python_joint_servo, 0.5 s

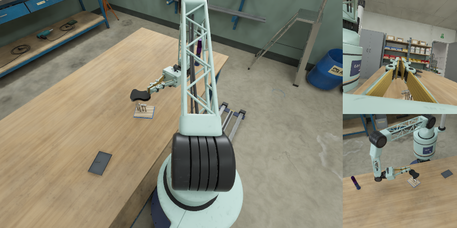R joints 59 73 99 37 109 5, 444 -313 196, 9 97 22, 100 -9 0, 6. Torso joints 166. Base. Camera 19 149 825, 31 -49 -81, -84 -54 0
arm.servo_j([1.031, 1.276, 1.722, 0.653, 1.908, 0.090])
arm.gripper.move(0.006)
torso.move(0.166)
base.move(0.000, 0.000, 0.000)

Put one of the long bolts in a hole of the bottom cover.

arm.servo_j([1.033, 1.284, 1.717, 0.652, 1.906, 0.088])
arm.gripper.move(0.000)
